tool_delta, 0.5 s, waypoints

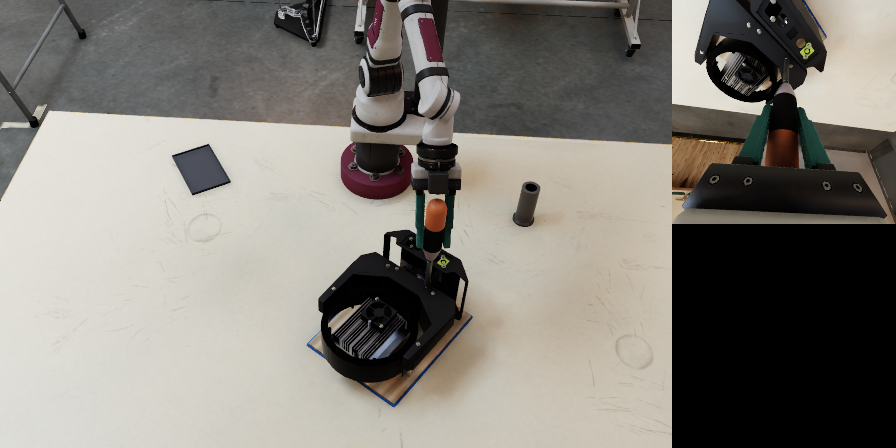R 166 1015 901, 0 89 -46, 100 0 0, 35. Camera 1267, 0 73 68, 100 0 0

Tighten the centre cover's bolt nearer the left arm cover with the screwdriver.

R502500503500500500465
